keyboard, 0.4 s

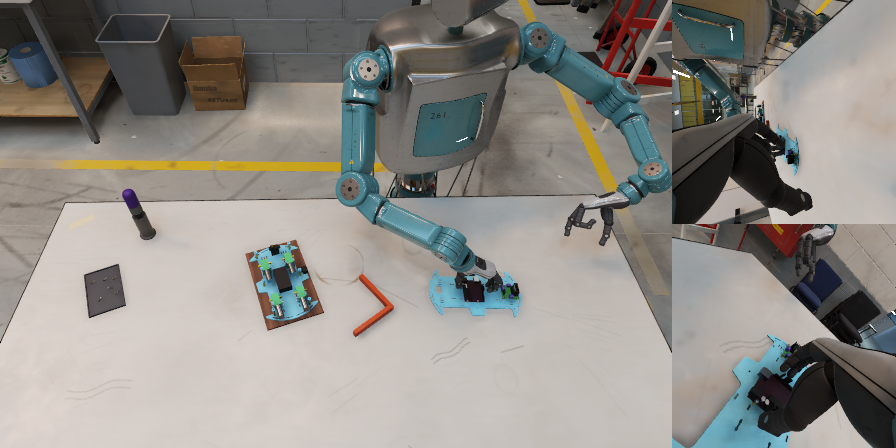R 365 1116 707, 0 100 0, 100 0 -3, 66, tips 15 7 124, 21 87 126, 4 88 125. L 665 1030 807, -23 76 -60, 93 0 -36, 50, tips 15 -2 124, 15 -91 125, 7 -44 74. Base. Camera 1148, -1 77 64, 100 1 0

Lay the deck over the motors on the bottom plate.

R> a1 f9 x3 thumb 0 3 0 index 0 -1 0 middle 0 -2 0
